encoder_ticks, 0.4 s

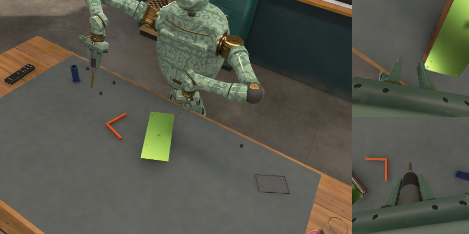R joints 142 66 -124 121 119 -90 79, 471 -315 1047, 30 0 -95, -1 -100 0, 33. L joints 95 47 -98 133 111 -101 149, 356 166 897, 1 0 -100, 50 -87 0, 32. Torso joints 287. Base. Camera 1334 578 1930, -63 -30 -71, -51 86 9
3665,2798,632,3427,3405,1025,2943,33,3125,2579,930,3566,3306,895,3743,32,287,0,0,2048

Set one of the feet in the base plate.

3667,2799,633,3428,3407,1023,2943,23,3125,2579,930,3566,3306,895,3744,32,287,-14,-91,2050
